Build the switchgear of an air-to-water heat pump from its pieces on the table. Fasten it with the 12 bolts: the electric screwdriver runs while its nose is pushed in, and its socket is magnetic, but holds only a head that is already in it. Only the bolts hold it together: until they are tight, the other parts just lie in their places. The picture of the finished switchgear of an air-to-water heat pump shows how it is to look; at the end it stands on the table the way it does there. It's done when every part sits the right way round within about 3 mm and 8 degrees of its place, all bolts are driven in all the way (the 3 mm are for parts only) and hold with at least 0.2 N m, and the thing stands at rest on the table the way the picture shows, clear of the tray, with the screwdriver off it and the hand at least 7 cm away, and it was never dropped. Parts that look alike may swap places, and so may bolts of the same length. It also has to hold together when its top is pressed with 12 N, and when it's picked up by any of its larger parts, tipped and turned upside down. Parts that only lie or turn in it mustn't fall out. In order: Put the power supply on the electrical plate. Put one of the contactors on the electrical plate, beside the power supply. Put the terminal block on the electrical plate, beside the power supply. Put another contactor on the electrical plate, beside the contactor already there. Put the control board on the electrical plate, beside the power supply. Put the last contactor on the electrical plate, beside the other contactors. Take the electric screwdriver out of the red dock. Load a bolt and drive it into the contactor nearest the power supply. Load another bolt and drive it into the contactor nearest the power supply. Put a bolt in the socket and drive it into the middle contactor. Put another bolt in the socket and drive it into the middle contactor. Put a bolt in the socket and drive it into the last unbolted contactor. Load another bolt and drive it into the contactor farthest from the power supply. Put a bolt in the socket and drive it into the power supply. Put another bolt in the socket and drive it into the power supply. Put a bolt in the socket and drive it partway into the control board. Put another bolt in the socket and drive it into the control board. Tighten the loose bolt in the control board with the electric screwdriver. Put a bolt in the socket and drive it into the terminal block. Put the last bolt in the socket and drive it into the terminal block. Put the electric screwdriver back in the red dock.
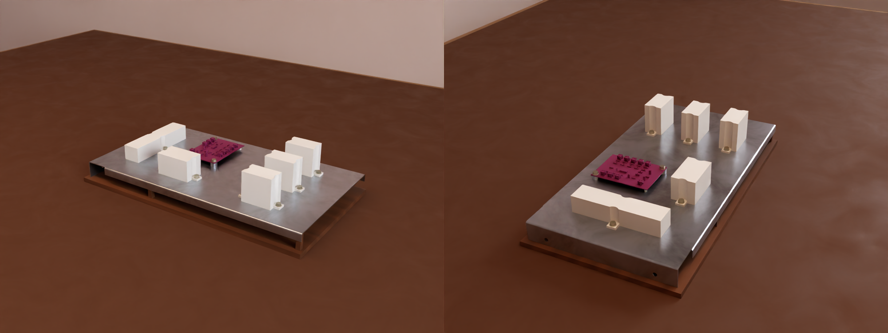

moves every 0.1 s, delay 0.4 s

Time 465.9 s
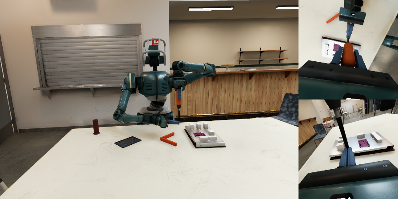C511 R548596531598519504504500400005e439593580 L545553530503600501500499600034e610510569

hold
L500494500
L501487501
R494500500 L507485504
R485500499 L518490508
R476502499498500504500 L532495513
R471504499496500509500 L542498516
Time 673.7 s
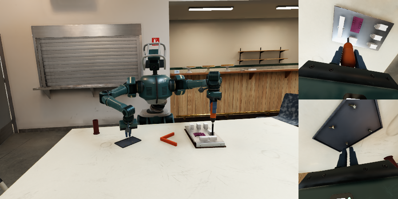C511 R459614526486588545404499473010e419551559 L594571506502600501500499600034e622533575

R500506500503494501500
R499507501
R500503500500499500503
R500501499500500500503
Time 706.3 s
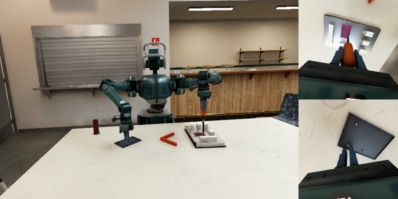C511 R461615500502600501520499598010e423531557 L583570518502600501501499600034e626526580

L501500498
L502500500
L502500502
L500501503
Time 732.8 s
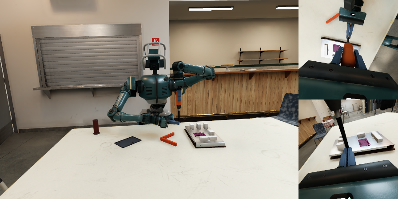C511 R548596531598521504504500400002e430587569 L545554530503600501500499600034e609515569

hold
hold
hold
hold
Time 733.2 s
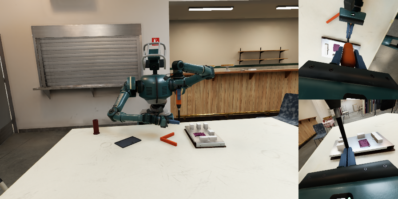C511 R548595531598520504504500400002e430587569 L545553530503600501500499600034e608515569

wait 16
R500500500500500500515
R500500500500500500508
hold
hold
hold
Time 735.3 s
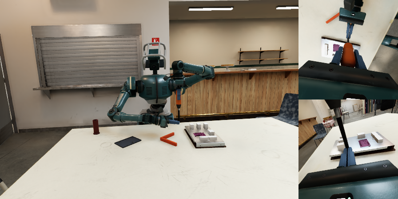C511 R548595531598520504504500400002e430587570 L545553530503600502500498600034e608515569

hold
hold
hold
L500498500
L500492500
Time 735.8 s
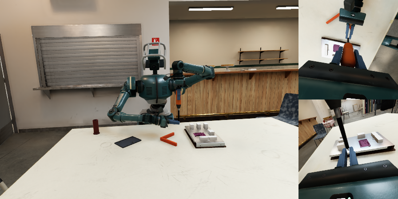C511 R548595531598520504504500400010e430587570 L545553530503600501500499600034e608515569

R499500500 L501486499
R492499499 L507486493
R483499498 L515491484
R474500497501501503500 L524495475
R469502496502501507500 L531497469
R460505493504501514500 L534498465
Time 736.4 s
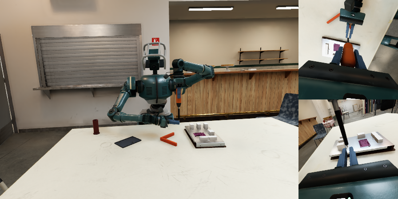C511 R547595531598520504504500400010e430587570 L545549530503600501500499600034e608514570

R453509492506502519500 L533500466
R447510490507503522500 L527507472
R446511491507503524500e473460500 L518515480
R444510491507504525500 L509521488499500500500
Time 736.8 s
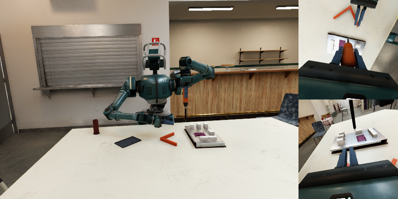C511 R536596530596527503503503400010e423584571 L556548519502600501500499600034e609515570

R444510492506505525500 L503524495
R444510492506506524500 L500526499
R443509491505507524500 L500526500e505509501
R443508490505507525500 L501523501
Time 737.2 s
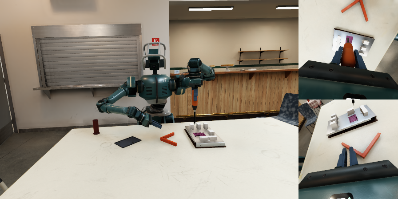C511 R514600525583556503496512401010e410569571 L567552508502600501500499600034e609517569

R444506491504507525500 L501519501
R444505491503508524500 L500511501
R442506490503508524500
R440506490502508524500e497484501
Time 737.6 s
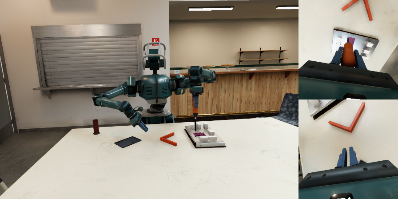C511 R489605522558581502481516403010e403557573 L567563507502600501500499600034e611522568

R442506490501508523500
R448508491500508521500
R460511493500506517500
R476514496500503511500
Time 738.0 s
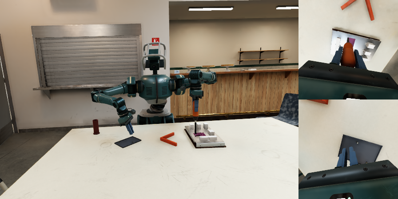C511 R465607517527596501465511407010e400550574 L567568507502600501500499600034e612524569

R490516498
R498511500500501501500
R500504500
hold
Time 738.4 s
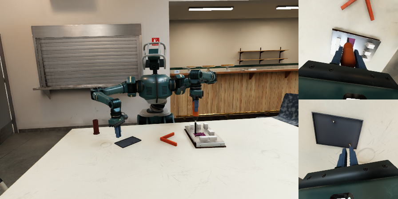C511 R445611514500600500454500411010e399546574 L567568507502600501500499600034e612524568

hold
hold
R500500500
hold
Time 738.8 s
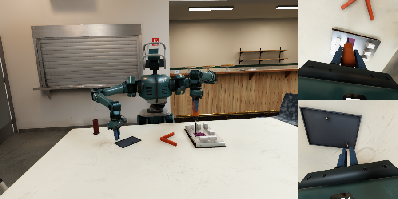C511 R444615513498600500453499411010e400548574 L567567507502600501500499600034e612524568

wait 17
L501500500
L502502499
L501502499
L500501499
hold
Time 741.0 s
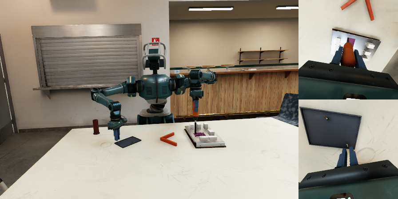C511 R444615513498600500454499411010e400548574 L567567507502600501500499600034e612524568

hold
L500499500
L500500500
hold
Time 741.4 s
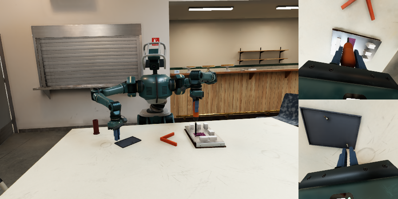C511 R444615513498600500454499411010e400548574 L568569507502600501500499600034e612524568

L500499500
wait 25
L500499501
L500498501
hold
L500498501
L500498502
hold
L500499501
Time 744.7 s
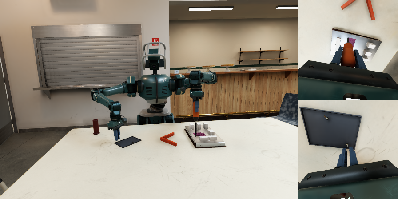C511 R444615513498600500454499411010e400548574 L568568507502600501500499600034e612524568

L500500500
hold
L500500500
L500500500
L500500500
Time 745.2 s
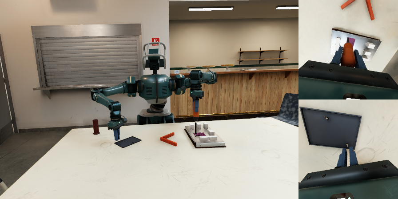C511 R444615513498600500454499411010e400548574 L568568508502600501500499600034e613524569

hold
hold
L501501500
L500499500
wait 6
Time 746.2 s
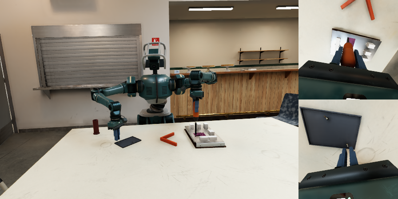C511 R444615513498600500454499411010e400548574 L568569508502600501500499600034e613524569

hold
hold
hold
hold
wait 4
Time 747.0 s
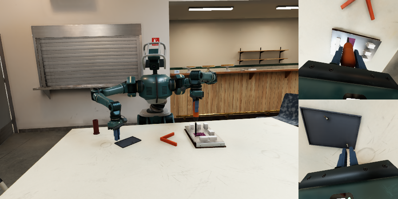C511 R444615513498600500454499411010e400548574 L568569508502600501500499600034e613524569

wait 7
L500498500
hold
L501498500
hold
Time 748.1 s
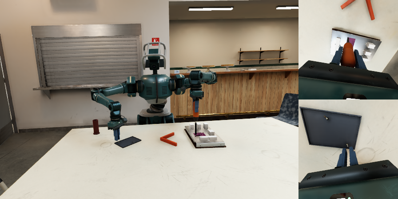C511 R444615513498600500454499411010e400548574 L568569508502600501500499600034e613524569

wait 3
L500500500
hold
L500500500
L500500500
hold
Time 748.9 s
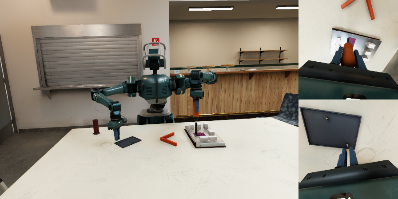C511 R444615513498600500454499411010e400548574 L568568507502600501500499600034e613524569

L499501500
L500499500
hold
hold
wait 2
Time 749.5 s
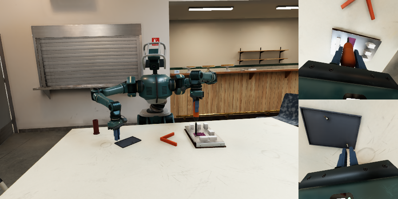C511 R444615513498600500454499411010e400548574 L568569507502600501500499600034e613524569

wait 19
L499498500
hold
L499498501
L498498502
hold
hold
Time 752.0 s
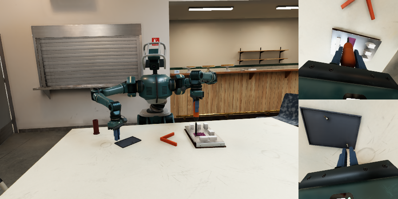C511 R444615513498600500454499411010e400548574 L568569507502600501500499600034e613524569

L500500500
hold
L500500500
L500500500
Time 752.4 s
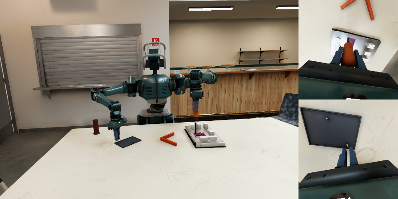C511 R444615513498600500454499411010e400548574 L567568508502600501500499600034e613524569

L500500501
L500500501
L500500500
L500500500
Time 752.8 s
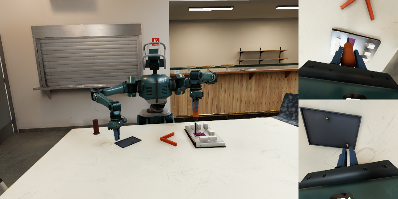C511 R444615513498600500454499411010e400548574 L567569508502600501500499600034e613524569

L499500500
hold
hold
L500500500
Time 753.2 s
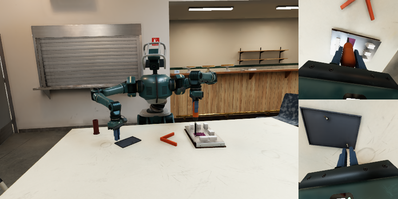C511 R444615513498600500454499411010e400548574 L567569508502600501500499600034e613525569

hold
hold
hold
hold
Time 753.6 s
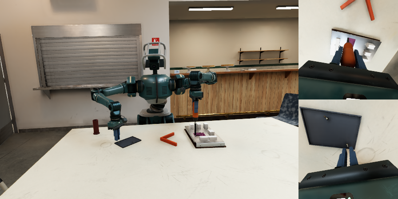C511 R444615513498600500454499411010e400548574 L567569508502600501500499600034e613525569

hold
hold
hold
hold
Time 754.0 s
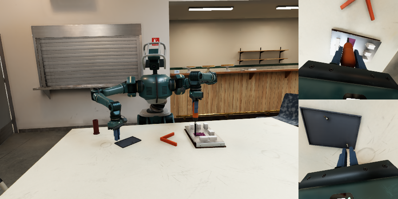C511 R444615513498600500454499411010e400548574 L567570508502600501500499600034e613525569

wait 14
L500499500
L501500500
L501501499
L500501500
L500502500
L501502501
hold
L500502501
L498502500
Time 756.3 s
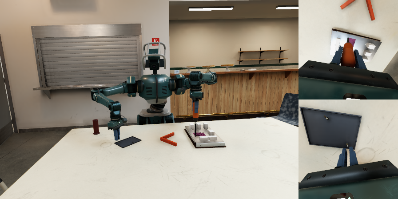C511 R444615513498600500454499411010e400548574 L567570508502600501500499600034e613525568

L498502499
L500502498
L501502499
L501502501
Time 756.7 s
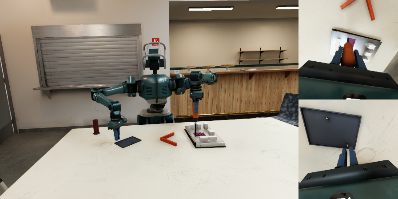C511 R444615513498600500454499411010e400548574 L567570508502600500500500600034e613525569

L501501502
L500501502
L498502501
L498502499
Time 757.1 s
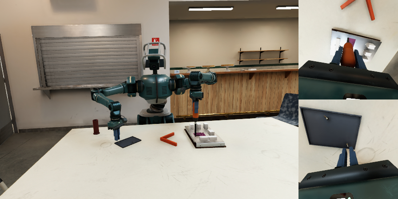C511 R444615513498600500454499411010e400548574 L567570508502600501500499600034e612525568

L499502497
L502502498
L503501500
L503501500
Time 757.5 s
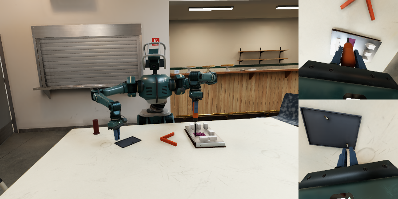C511 R444615513498600500454499411010e400548574 L567570508503600500500500600034e613525569

hold
L501501500
hold
hold
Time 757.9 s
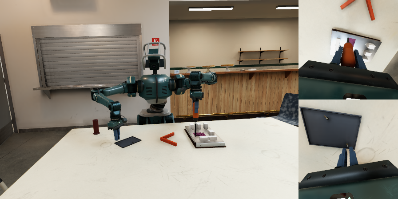C511 R443615513498600500454499411010e400548574 L568570508502600501500499600034e613525568

hold
hold
hold
hold
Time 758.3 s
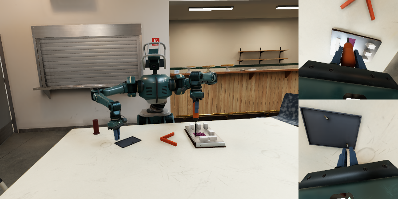C511 R443615513498600500454499411010e400548574 L568570508502600501500499600034e613525569

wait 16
L500501500
L499501500
L498503501
L498505501
L499507500
L500509499
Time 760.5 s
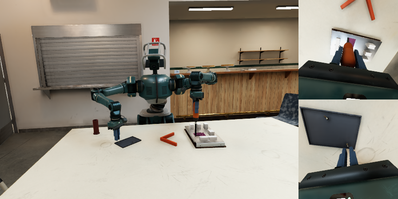C511 R444615513498600500454499411010e400548574 L568570508502600501500499600034e613525569

L500509499
hold
hold
hold
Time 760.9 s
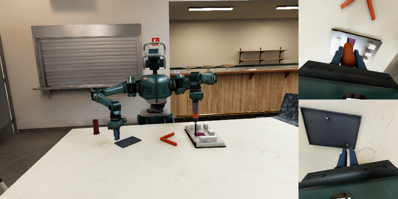C511 R444615513498600500454499411010e400548574 L567571508503600500500500600034e613525569

hold
hold
hold
hold
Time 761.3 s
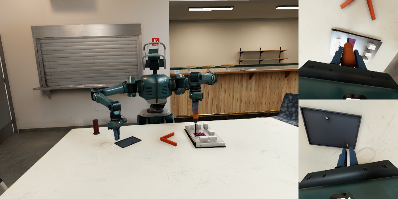C511 R443615513498600500454499411010e400548574 L567571508503600500500500600034e613526568

hold
L500507500
hold
hold
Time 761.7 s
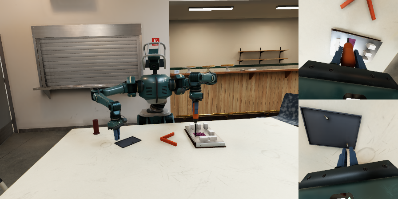C511 R443615513498600500454499411010e400548574 L567571508503600500500500600034e613526568

hold
hold
hold
hold
